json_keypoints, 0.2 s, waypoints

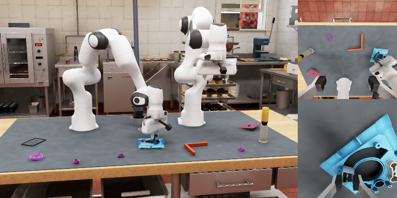R 390 44 36, 1 -1 -100, 71 -70 1, 19. L 573 321 369, 0 0 -100, 0 -100 0, 80. Camera 2123 -259 612, -97 15 -20, 15 99 0
{"right": {"points": [388.8, 45.2, 156.3, 376.1, 58.0, 36.0, 404.1, 30.5, 36.6]}, "left": {"points": [572.7, 321.5, 488.8, 572.9, 271.1, 368.9, 572.7, 371.1, 368.7]}}

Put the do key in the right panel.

{"right": {"points": [388.7, 45.0, 154.5, 383.0, 51.1, 34.3, 397.3, 37.1, 34.6]}, "left": {"points": [572.7, 321.4, 488.9, 572.9, 271.1, 369.0, 572.7, 371.1, 368.7]}}
